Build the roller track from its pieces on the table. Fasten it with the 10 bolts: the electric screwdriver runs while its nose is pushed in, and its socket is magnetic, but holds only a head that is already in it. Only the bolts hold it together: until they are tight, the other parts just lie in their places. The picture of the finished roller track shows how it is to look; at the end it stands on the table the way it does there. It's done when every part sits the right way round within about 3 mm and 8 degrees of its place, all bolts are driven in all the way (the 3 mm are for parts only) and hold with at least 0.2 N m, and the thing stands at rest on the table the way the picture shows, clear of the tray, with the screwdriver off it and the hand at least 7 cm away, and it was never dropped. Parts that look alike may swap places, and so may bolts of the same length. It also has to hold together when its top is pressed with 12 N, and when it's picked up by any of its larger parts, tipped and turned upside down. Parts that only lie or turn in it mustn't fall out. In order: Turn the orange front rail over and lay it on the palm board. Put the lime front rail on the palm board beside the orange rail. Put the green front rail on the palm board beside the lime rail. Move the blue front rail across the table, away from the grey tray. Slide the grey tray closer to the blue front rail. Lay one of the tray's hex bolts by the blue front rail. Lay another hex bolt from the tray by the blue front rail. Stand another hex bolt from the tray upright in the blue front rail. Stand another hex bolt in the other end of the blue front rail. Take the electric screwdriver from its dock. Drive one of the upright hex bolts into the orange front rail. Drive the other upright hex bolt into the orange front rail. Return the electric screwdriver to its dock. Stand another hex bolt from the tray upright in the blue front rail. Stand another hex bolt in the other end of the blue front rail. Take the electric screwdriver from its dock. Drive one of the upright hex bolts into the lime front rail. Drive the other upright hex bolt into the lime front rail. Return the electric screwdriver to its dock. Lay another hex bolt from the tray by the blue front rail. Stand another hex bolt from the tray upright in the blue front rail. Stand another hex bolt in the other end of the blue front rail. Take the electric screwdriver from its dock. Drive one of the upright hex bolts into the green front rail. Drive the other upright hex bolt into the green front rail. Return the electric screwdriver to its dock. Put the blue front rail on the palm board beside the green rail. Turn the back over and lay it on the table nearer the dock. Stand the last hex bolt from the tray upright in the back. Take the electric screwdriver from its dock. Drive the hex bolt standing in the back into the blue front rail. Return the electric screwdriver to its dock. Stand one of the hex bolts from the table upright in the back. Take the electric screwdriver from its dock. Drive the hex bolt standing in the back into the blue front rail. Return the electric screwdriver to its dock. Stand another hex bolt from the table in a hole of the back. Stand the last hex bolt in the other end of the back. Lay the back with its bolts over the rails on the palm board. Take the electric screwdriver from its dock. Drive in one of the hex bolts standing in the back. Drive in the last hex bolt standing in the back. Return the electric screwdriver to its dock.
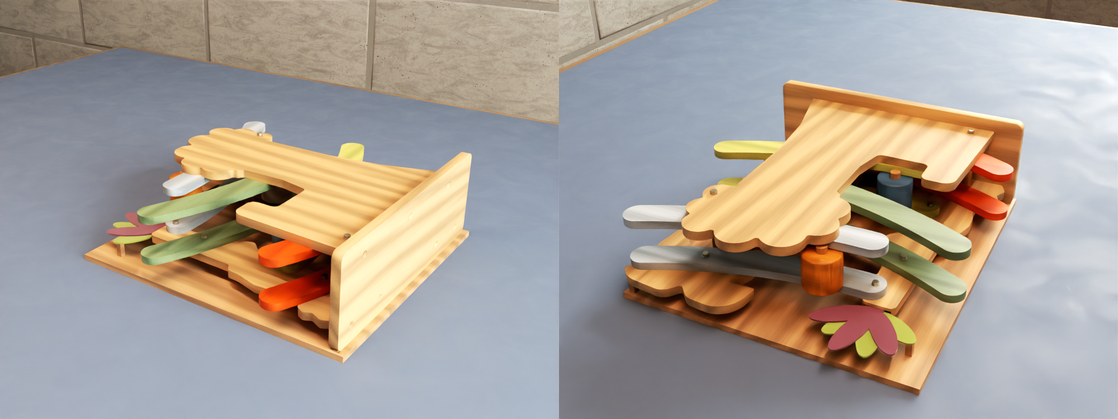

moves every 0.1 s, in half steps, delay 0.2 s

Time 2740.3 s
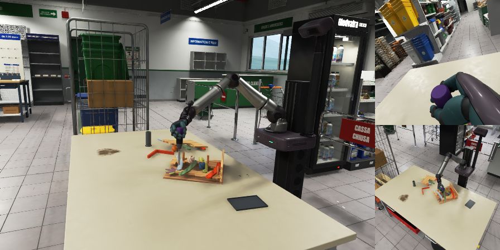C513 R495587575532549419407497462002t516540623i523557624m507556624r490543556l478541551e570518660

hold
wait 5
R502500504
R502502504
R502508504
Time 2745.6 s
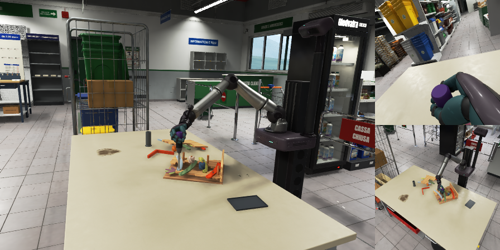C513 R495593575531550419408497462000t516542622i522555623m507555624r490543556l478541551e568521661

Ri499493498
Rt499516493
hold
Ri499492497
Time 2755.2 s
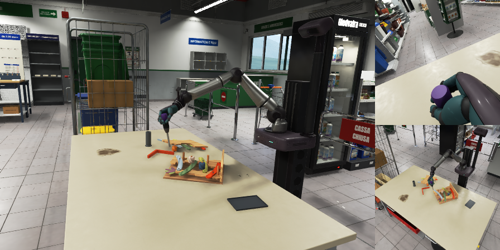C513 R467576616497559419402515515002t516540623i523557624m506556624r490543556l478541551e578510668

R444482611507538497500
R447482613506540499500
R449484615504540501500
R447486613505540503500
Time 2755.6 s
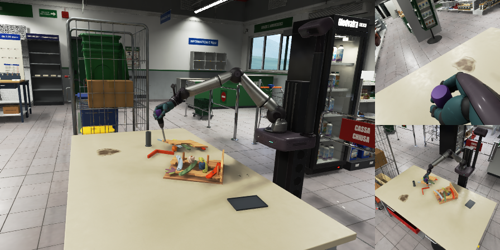C513 R457574636480562424409516537002t516540623i523557624m506556624r490543556l478541551e577510666

R446488615504540505500
R445488617503540507500
R446488618503540507500
R451484621503540509500
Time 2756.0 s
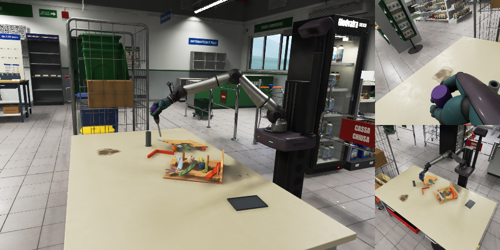C513 R446572656461562432420514558002t516540623i523557624m506556624r490543556l478541551e574514665

R458484623502540511500
R465482623503540514500
R467484619503540517500
R468490611503540517500
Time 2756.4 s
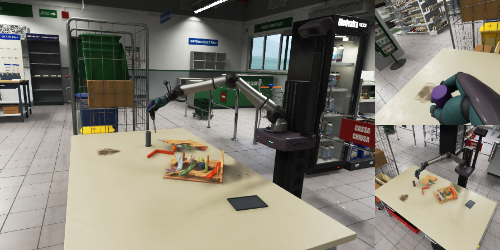C513 R437570678443560444435509575002t516540623i523557624m506556624r490543556l478541551e570519665

R469496602504538519500
R476504584502534518500
R481510569502528518500
R488512547503520514500
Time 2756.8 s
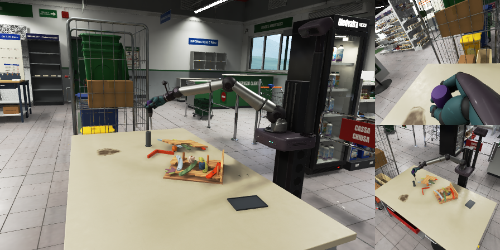C513 R431569697426554460453501588002t516540623i523557624m506556624r490543556l478541551e565526664

R493510529502512508500
R498506513501508506500
hold
hold
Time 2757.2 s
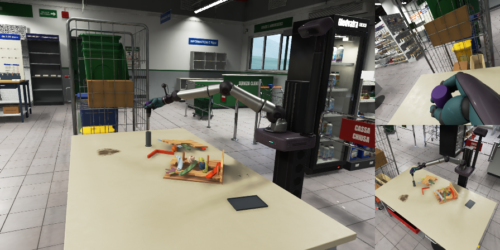C513 R428571704420550467461498592002t516540623i523557624m506556624r490543556l478541551e563531663

hold
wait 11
R503498499501500498500
R503502499
R501510498499500497500
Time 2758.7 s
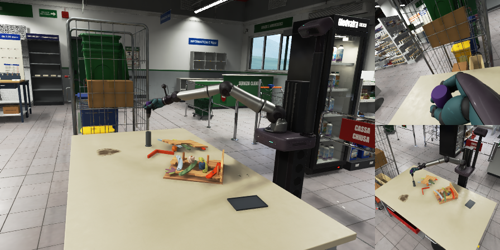C513 R428571704419549468462498592002t516540623i523557624m506556624r490543556l478541551e562532663

R499520497499500497500
R499530497
R500540500501500498500
R502546501
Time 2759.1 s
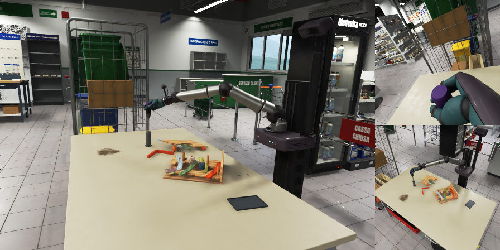C513 R428574704420550468462498592002t516540623i523557624m506556624r490543556l478541551e561534662

R505556503
R504562501
R507566497
R505564496
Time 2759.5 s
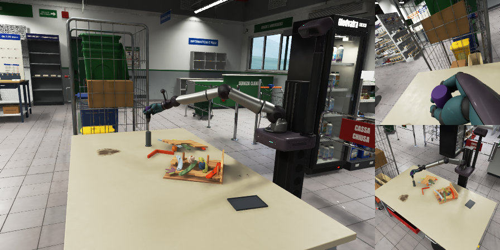C513 R427582704420551468462498592002t516540623i523557624m506556624r490543556l478541551e560537663

R505558496
R504546498
R504534498
R503522499
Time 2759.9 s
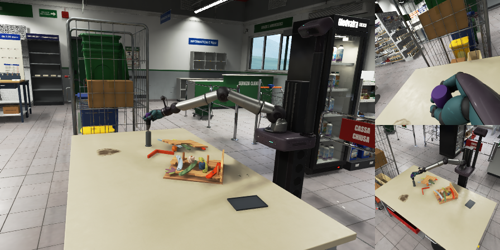C513 R428595703420551468462498593002t516540623i523557624m506556624r490543556l478541551e559542666

R504514501
hold
R504500501
hold
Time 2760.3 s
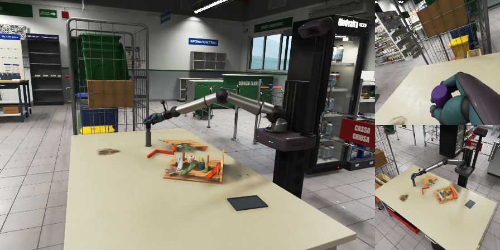C513 R427599703420551468462498592002t516540623i523557624m506556624r490543556l478541551e558544667

Ri500497499
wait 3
Rt499506498i499498499
Rt500502500i500499500m500499500
Rt500499500i500501500m500501500
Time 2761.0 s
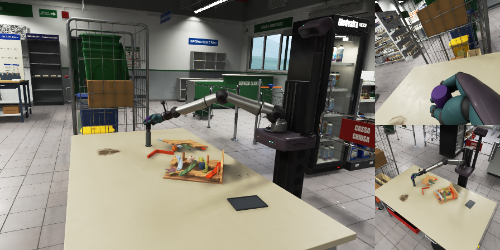C513 R428600704420551468462498592001t516540623i523557624m506556624r490543556l478541551e558544667

Rt500497500i500503500m500503500
Rt500496500i500505500m500505500
Rt500480500i501520501m500515500r500499502l500500503
Rt500466500i501529502m500530500r500498507l500499503
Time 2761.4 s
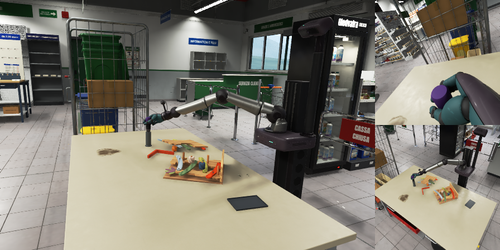C513 R428600704420551468462498592007t516537623i523559624m506559624r490543556l478541551e558544667

Rt499471501m500523501r500498506l501498506
Rt499484500m500516500r500499503
Rr500500503l500500503
Rm500503500r500500503l500500502
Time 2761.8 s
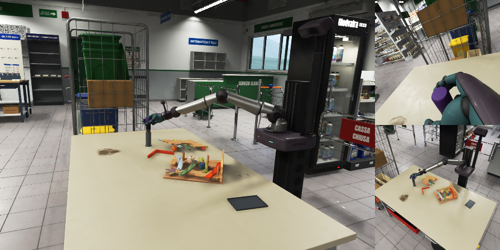C513 R428599704420551468462498592065t515506624i524587626m506585625r490541562l479540556e558544667

Rr499500504l500500502
Rr499500504
R509498504r499500504
R519494508
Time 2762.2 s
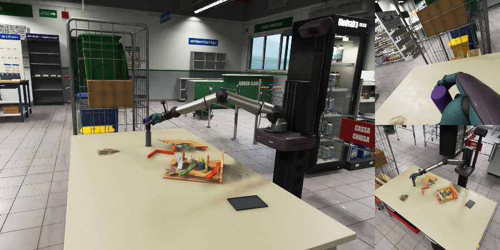C513 R428599704420551468462498592069t515505624i524589626m506589625r490540565l479539559e558544667

R535486516r500500501
R547480519r501500499
R555476522r501500498
R557476523
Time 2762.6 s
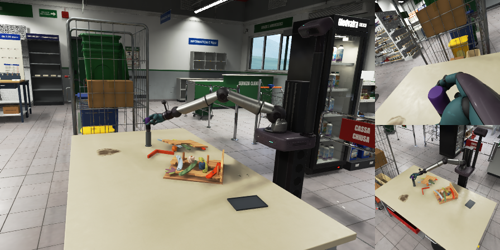C513 R431599705420551468462498593070t515504624i524589626m506589625r489540568l479539559e562538672

R547480519
R534486513
R518492505
R509496501
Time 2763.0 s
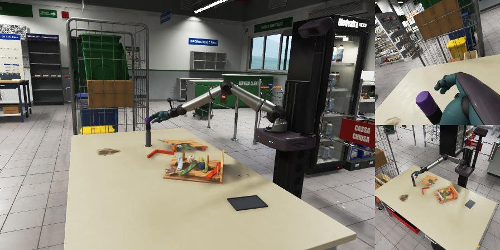C513 R440595709420551468462498593070t515504624i524589626m506589625r490540567l479539559e568529680

hold
hold
hold
hold
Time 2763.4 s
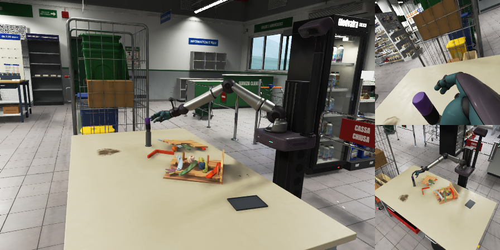C513 R441595710420551468462498592070t515504624i524589626m506589625r490540567l479539559e569529681

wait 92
Ri499501500m500499500
Rt500496501i497506500m499489498
Rt500490501i494511500m498466482
Rt501486499i494514498m499459463
Rt500488498i494510498m501468458
Rt500493498m501487471
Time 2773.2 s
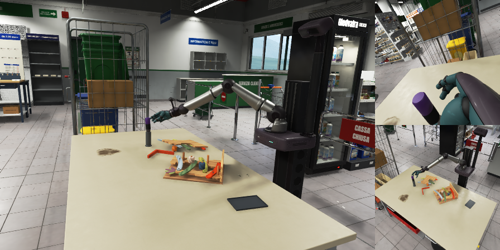C513 R441595710420551468462498592068t515495625i519600626m505556607r490540567l479539559e569529681

hold
Rm501499494
Rm501500496
hold
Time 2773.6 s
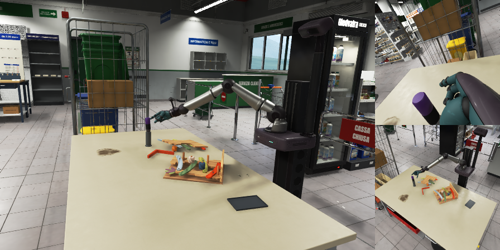C513 R441595710420551468462498592071t515488623i515605624m506543578r490540567l479539559e569529681

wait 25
R503494499t500514502i500492502
R503488499t500517500i500489502
R503476499t500515498i500486500
R501462498t500509492i500489494
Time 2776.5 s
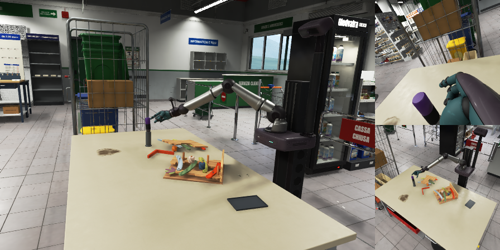C513 R441594710420551468462498592057t515499625i515598626m507543575r490540567l479539559e569528681

R502450497500498500500t501511485i500489489
R507440493498494499500t501509486i501488484
R515438484497488498500t501508490i501489488
R527440470496478495500t500505495i500497493
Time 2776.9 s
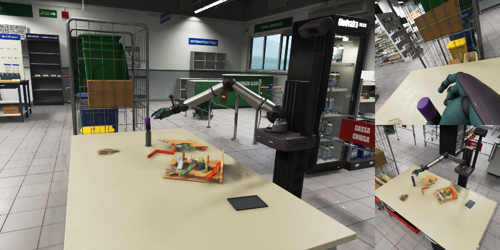C513 R441587709421551467461499592033t516514611i515581615m507543575r490540567l479539559e570525679

R539446451496470492500t500503498i500498498
R552450431496462492500t500502499i500498499m500500499r500500499
R561452418497456493500t500504500i501494499m500500497r500500498l500500499
R568452411502454494500t501506499i501493498r500500497l500500497
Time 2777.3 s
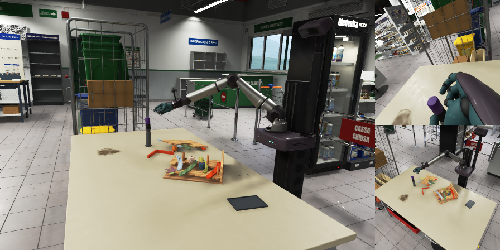C513 R447578702428553454448503585026t516519606i516575608m507543575r490540566l479539559e579517687

R575452408503454495500t500499500i500501500m500500501r499500500l500500501
R580456404505454496500t500498500r500500501l500500501
R581462402507454497500
R579466401510456499500t500499500
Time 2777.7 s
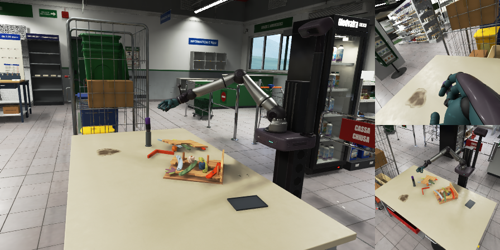C513 R459571686445556438428504569023t516521606i517573607m507543574r490540565l478539559e592512696

R579472401514458500500
R582476401516458501500
R586480401516460501500
R593482403518460502500
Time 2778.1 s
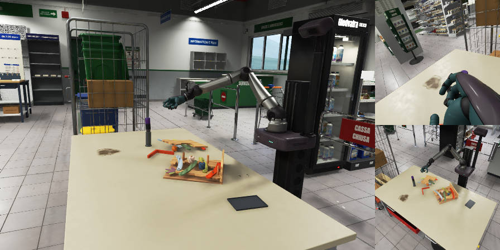C513 R473566669461561431413500549024t516520606i516574607m507543575r490540566l478539559e601507700

R596486405519460503500
R596490408521460504500
R595498410523462505500i500499500
R594506411524464507500t500503500i500497500m500500498r500500499l501500499
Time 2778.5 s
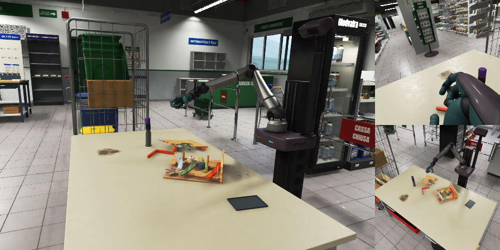C513 R489564652476569431404494527024t516520606i516574607m507543575r490540566l478539559e610503700

R594514411526464505500t500505499i500495499m500500497r500500497l501500497
R595520414526464505500t501506499i501495499m500500497
R595526414526466505500t500503499m500500497r500500497
R595532414526466508500t501504499i501496499m500500497r500500497l500500498
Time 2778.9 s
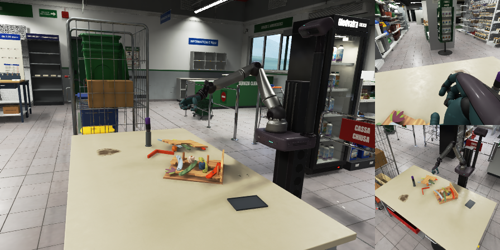C513 R506566637488578439401488505018t516524605i517570606m507543572r490540563l479539557e616499698

R595538414526466508500t500502500i500498500m500500497l500500498
R594546418528468509500t500504500i500496500m500500497r500500497l500501498
R597552422527470506500t500502500i500498500m500500497r500500497l500501498
R600560427527470506500t501504500i501496500m500500497l500501498
